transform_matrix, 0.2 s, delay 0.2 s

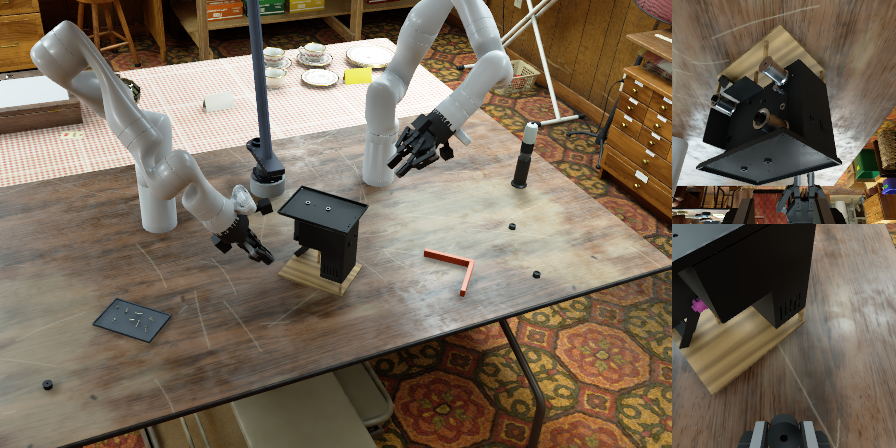R 475 -185 162, 0 60 -80, 100 -2 -1, 19. L 429 175 296, 0 -74 -67, 100 0 0, 35. Camera 1738 -632 1211, -73 36 -58, 41 91 5
right matrix: 0.020 1.000 0.002 0.475 0.800 -0.017 0.600 -0.185 0.600 -0.011 -0.800 0.162; gripper: 0.019
left matrix: -0.002 1.000 -0.002 0.429 0.669 0.000 -0.743 0.175 -0.743 -0.003 -0.669 0.296; gripper: 0.035

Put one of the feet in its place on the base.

right matrix: 0.013 1.000 -0.001 0.458 0.567 -0.007 0.824 -0.144 0.824 -0.011 -0.567 0.209; gripper: 0.000
left matrix: -0.004 1.000 -0.002 0.426 0.396 0.000 -0.918 0.129 -0.918 -0.004 -0.396 0.296
